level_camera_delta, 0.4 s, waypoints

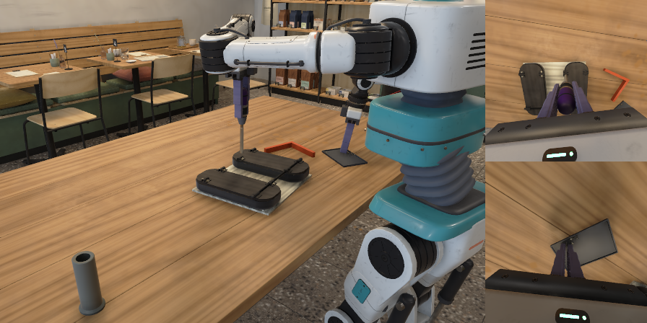R 375 548 1372, -14 99 4, -28 0 -96, 6. L -3 361 1210, 0 100 0, 43 0 90, 32. Base. Camera 565, 0 40 92, 100 0 0

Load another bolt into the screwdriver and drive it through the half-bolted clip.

R496491498500485500494 L500499500500500500468 B500500500
